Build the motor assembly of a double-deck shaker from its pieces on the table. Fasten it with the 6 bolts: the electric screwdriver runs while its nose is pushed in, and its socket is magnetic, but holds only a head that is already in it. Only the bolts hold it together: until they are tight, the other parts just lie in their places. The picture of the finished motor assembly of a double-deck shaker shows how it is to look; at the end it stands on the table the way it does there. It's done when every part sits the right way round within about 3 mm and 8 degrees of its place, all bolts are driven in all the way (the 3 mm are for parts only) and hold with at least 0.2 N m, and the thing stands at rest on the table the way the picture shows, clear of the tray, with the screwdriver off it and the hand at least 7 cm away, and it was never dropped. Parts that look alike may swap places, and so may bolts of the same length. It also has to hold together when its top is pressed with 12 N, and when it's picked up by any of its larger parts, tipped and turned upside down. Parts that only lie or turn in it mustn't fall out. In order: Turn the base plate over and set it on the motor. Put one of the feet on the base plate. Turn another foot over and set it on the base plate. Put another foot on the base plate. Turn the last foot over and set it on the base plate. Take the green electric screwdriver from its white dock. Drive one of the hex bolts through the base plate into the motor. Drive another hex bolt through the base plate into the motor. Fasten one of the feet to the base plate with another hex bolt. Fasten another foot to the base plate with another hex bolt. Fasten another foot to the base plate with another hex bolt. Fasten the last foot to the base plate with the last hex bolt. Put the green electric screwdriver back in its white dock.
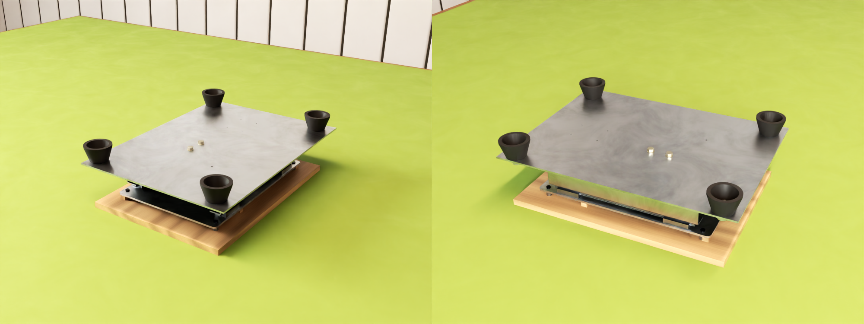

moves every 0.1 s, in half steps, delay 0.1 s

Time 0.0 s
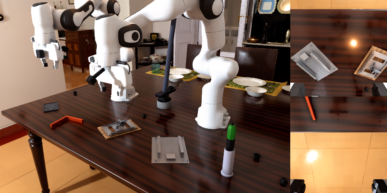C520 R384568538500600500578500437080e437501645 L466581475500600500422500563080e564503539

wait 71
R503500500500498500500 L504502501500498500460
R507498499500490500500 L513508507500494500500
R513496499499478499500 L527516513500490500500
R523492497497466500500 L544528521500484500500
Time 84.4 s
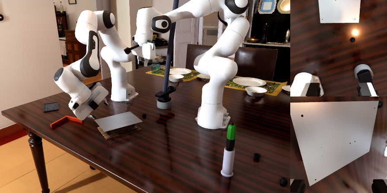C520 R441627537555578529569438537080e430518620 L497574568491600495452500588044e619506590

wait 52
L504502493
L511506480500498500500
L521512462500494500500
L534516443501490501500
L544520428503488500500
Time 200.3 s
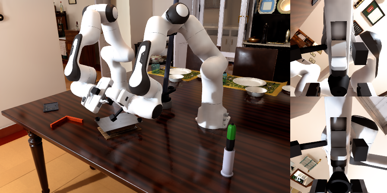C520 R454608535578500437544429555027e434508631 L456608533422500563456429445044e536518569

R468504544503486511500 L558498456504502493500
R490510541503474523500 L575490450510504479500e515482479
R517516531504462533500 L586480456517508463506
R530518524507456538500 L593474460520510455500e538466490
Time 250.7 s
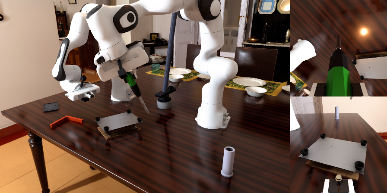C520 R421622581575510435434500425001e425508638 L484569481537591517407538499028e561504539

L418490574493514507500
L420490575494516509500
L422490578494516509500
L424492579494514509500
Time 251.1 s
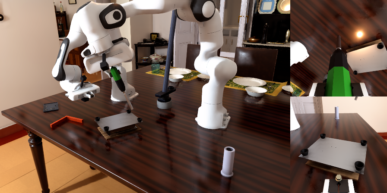C520 R421622581575510435434500425001e425508638 L467567496533594508406533507028e557505542

L427494582496514510500
L432496585497516511500
L437496586497514511500
L438496591497514511500
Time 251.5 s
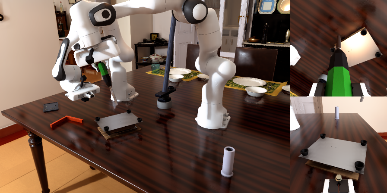C520 R421622581575510435434500425001e425508638 L452566513527596502405527517028e552507545

L441496594499514510500
L447500596500514511500
L451500598501512513500
L455500602501512513500
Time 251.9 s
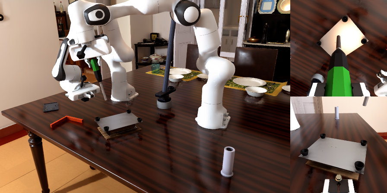C520 R421622581575510435434500425001e425508638 L440566533520598498405520526028e548509549

L458502602503512511500
L459500601503512511500
L461500602503512511500
L461504605503512511500
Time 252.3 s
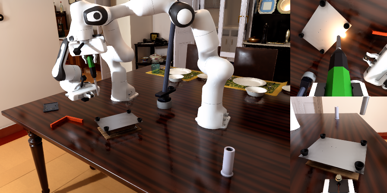C520 R421622581575510435434500425001e425508638 L430566554511599498407511534028e545510554

L465502598503510511500
L469502588503510511500
L476500567501508510500
L483502545501506507500
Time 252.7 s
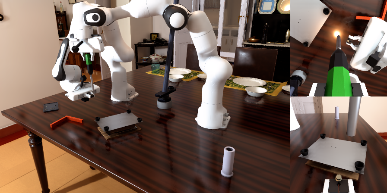C520 R421622581575510435434500425001e425508638 L423567574503600499409503541028e540513558

L489498523
hold
L501498501
L501500499
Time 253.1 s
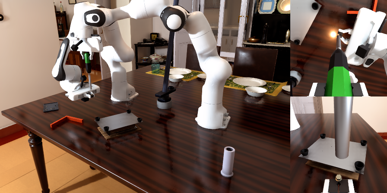C520 R421622581575510435434500425001e425508638 L420567581500600500410500544028e539515560

hold
hold
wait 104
L500504500
L501516501
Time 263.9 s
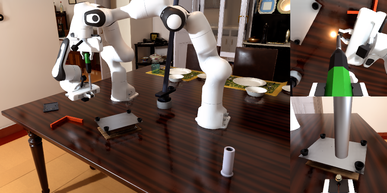C520 R421622581575510435434500425001e425508638 L420567581500600500410500544028e539514560

L501526504
L501528504
L503522503
L501512501
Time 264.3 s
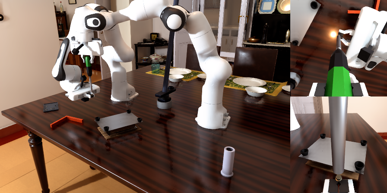C520 R421622581575510435434500425001e425508638 L421573582500600500410500544028e539514560

L500504500
hold
L500502500
hold
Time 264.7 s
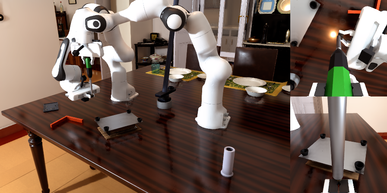C520 R421622581575510435434500425001e425508638 L421574582500600500410500544028e539514560

L500502500
L499504499
L499506499
L500508500
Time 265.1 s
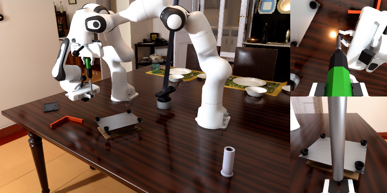C520 R421622581575510435434500425001e425508638 L421575581500600500410500544028e539514560

L500510500
L500514500
L500514500
hold
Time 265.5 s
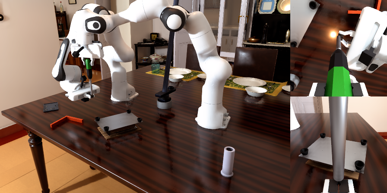C520 R421623581575511434434500425002e425508638 L421576581500600500410500544028e539514560

hold
hold
L500506500
L500502500
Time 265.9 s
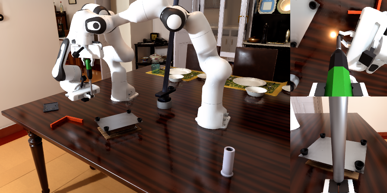C520 R421622581575510434434500425001e425508638 L421576581500600500410500544028e539515560

L500500500
L500500500
hold
hold
R500498500
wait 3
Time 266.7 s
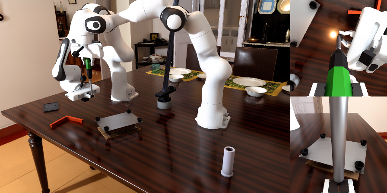C520 R421622581575510434434500425001e425508638 L421575581500600500410500544028e539515560

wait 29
R500500500500500500518
hold
hold
R500498500
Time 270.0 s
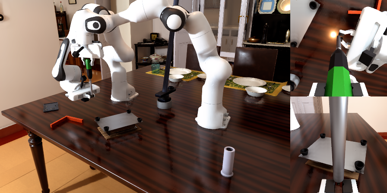C520 R421622581575510434434500425016e425508638 L421576581500600500410500544028e539515560

hold
hold
R497500503 L500494500
R489498511 L503484500
R475498523500500500490 L510476496
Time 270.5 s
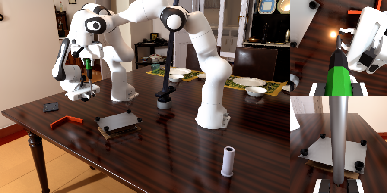C520 R421622581575510435434500425019e425507638 L421576581500600500410500544028e539515560

R456496538503498503500 L531482480
R442498555510496507500 L555496462
R434502567524490515500 L573508449
R434508575537486523500 L583512442
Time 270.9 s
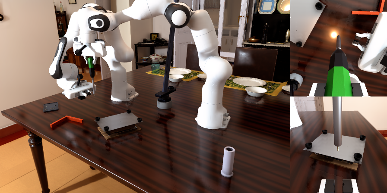C520 R413621589575514436435501424009e423507641 L427573577500600500410500544028e546509559

R435512577544484527500 L588514440
R432516577545484531500 L586516442
R424518574544484535500 L583520445
R415520571541484538500 L582528446
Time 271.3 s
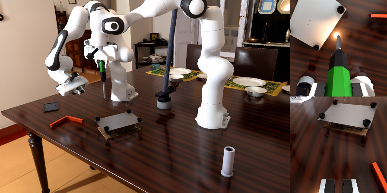C520 R399624605576544452442513420009e425503650 L445577565499600500410499544028e563500558

R410522565537486539500 L578540450
R407524557531490540500 L571552455
R401524551527492541500 L559558463
R397524547526492542500 L547556467
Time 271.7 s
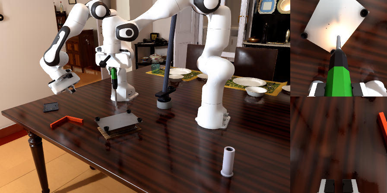C520 R381628619564572474445519419009e426502653 L461585555499600500410499544028e575497560

R393524543523492542500e491512472 L531542477
R393526537520492542500 L520526486
R391530530516494544500 L508510494
R388530524511494545500
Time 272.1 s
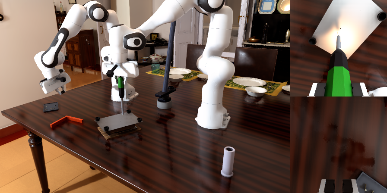C520 R359633628542590490444516419009e424504647 L468595550500600500410500544028e578496560

R390530520510494547500
R395530517509494545500
R417542513507496535500 L501500501
R441552509506498525500
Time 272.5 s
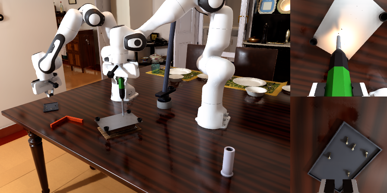C520 R336639633512599497444505417009e418510639 L469595549500600500410500544028e578496560

R470550504504498516500
R490538501
R499522499500500503500
hold
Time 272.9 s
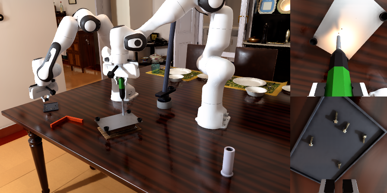C520 R328649634501600500446501416009e411517633 L469595550500600500410500544028e578496560

hold
hold
hold
hold
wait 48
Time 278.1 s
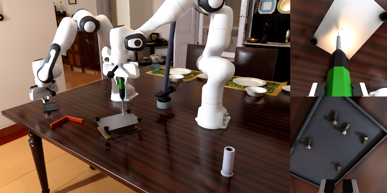C520 R328650634501600500445501416009e411518633 L469595550500600500410500544028e578496560

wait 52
L499506499
L499516499
L499520499
L500518500
L500510500
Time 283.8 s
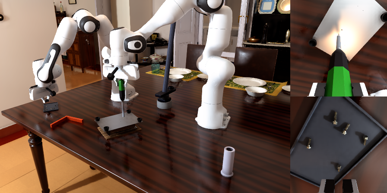C520 R328650634501600500445501416009e411518633 L469598549500600500410500544028e577497559

L500504500
L499500499
L500502500
hold
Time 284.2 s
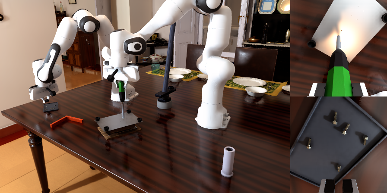C520 R328650634501600500445501416009e411518633 L468600549500600500410500544028e576497559

L500500500
hold
L500500500
L500502500
hold
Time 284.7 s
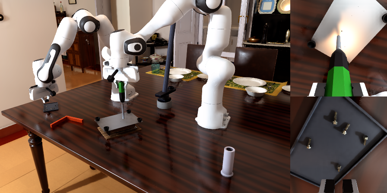C520 R328650634501600500445501416009e411518633 L468601549500600500410500544028e575497559

L500502500
L500502500
L500504500
hold
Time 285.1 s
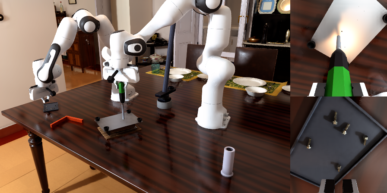C520 R328650634501600500445501416009e411518633 L468601549500600500410500544028e575497559

L500502500
L500500500
hold
hold
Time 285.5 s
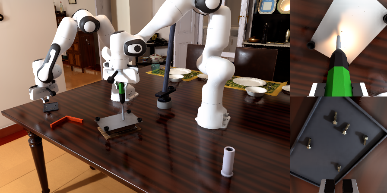C520 R328650634501600500445501416009e411518633 L468602549500600500410500544028e575497559

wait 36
R500506500 L500500500
R500518500 L500502500
R500528500 L500506500
R500532503 L500506500
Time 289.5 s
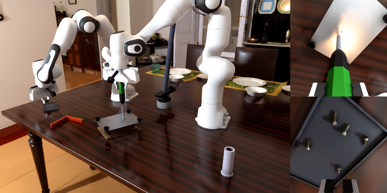C520 R328651634501600500445501416009e410519633 L468602549500600500410500544028e574497559

R500528503 L500510500
R501522501 L500512500
R499514499 L501512501
R499510501
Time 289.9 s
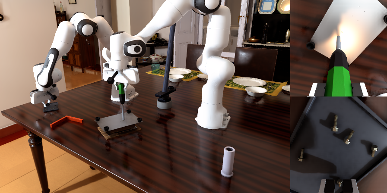C520 R329657634501600500445501416009e407522631 L468603549500600500410500544028e574497558

R500508500 L503510500
R500506500
R500504500
R500502500
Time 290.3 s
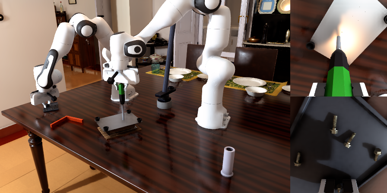C520 R328659635501600500445501416009e406524631 L468603549500600500410500544028e574497558

R500502500
hold
R500500500500500500491 L501510501
hold
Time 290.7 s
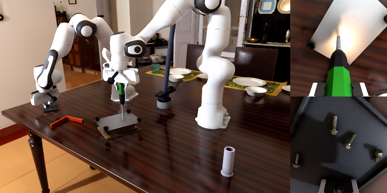C520 R328659635501600500445501416009e405524631 L468603549500600500410500544028e574497558

hold
L503510500
hold
hold
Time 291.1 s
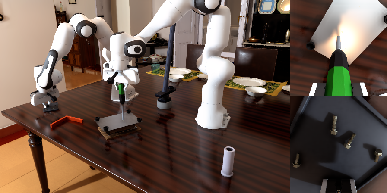C520 R328659634501600500445500416006e406524631 L468603549500600500410500544028e574497558

R503500500 L501512499
R510498499
R517496497
R518496496
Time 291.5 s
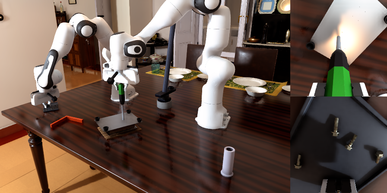C520 R329659635501600500445501416006e406523631 L468603549500600500410500544028e574497558

R517500497 L504512501
hold
R503502500
L503514500
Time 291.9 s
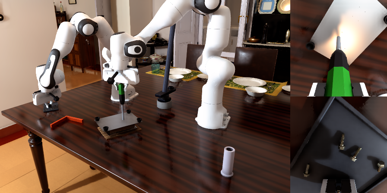C520 R332659634500600500445500416006e408522631 L468603549500600500410500544028e574497558

R500502500
R500502500
R500502500500500500514 L503514500
R500500500500500500504
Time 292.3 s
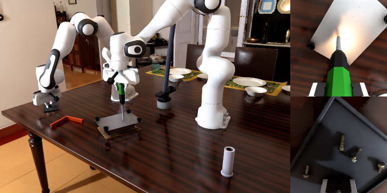C520 R332659634501600500445501416006e407522631 L468603549500600500410500544028e574497558

R500500500
hold
R499500501 L503516503
R493500504
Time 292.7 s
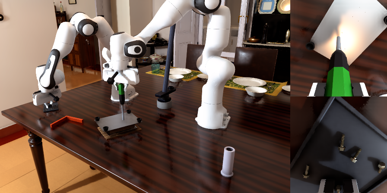C520 R332659634501600500445500416010e407522631 L468603549500600499410500544028e574497558

R487500507
R484500510
R484500510
R486500509
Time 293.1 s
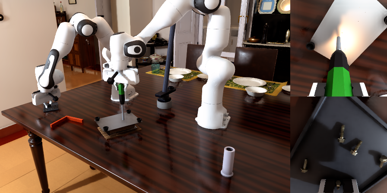C520 R330659635501600500445501416010e406523631 L468603549500600499410500544028e574497558

R490500507
hold
hold
hold
